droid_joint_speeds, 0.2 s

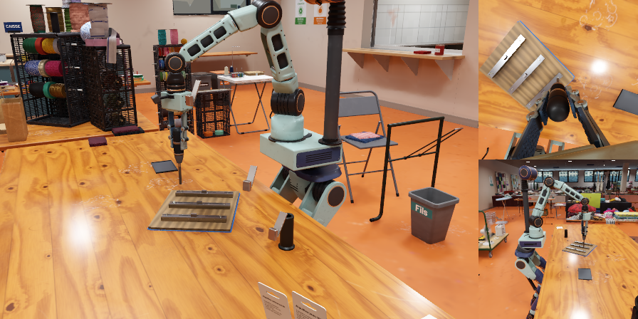R joints -35 20 -43 107 16 58 -44, 477 -3 213, 1 -1 -100, 50 -87 1, 35. Torso joints 304. Base. Camera 881 1400 620, -39 -86 -31, -91 42 -2

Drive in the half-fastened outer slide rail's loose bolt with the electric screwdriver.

[0.01, 0.01, 0.01, 0.00, 0.01, -0.01, -0.01, 0.82, 0.000, 0.000, 0.000, 0.00]
